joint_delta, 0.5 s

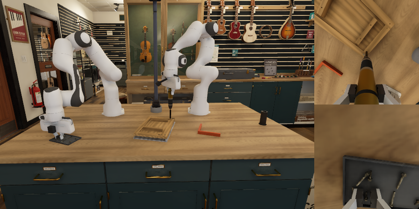R joints -52 33 22 132 -35 21 -164, 519 -570 16, 0 0 -100, 26 96 0, 11. L joints 35 -27 17 163 11 44 -24, 282 96 224, 0 0 -100, -91 -40 0, 31. Camera 1476 -18 463, -97 2 -26, 2 100 -1

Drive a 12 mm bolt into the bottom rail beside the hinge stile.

R500501500500500500500500 L499503502507504488507469
